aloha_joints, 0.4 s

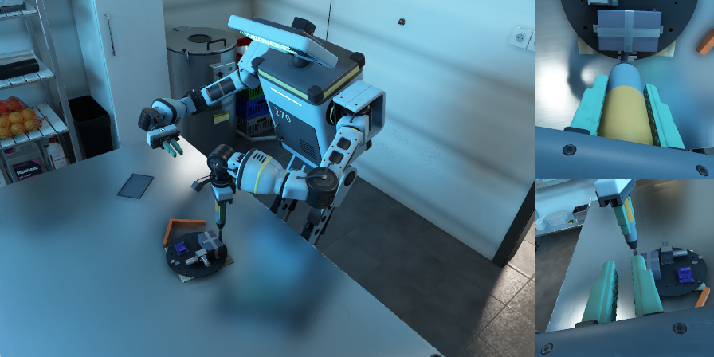R joints 63 40 -36 88 125 -68 110, 528 -137 255, 0 98 -19, 100 0 0, 15. L joints 95 29 -75 92 74 -96 -140, 531 136 170, 4 0 -100, -34 -94 -1, 34. Torso joints 448. Base. Camera 1127 1029 1113, -53 -60 -60, -77 64 5
[1.661, 0.503, -1.301, 1.602, 1.289, -1.681, -2.446, 0.31, 1.100, 0.696, -0.622, 1.536, 2.181, -1.191, 1.915, 0.14, 0.448, 0.000, 0.000, 0.000]

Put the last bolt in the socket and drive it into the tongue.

[1.659, 0.508, -1.299, 1.612, 1.285, -1.673, -2.443, 0.00, 1.099, 0.697, -0.622, 1.536, 2.181, -1.190, 1.915, 0.14, 0.448, 0.000, 0.000, 0.000]
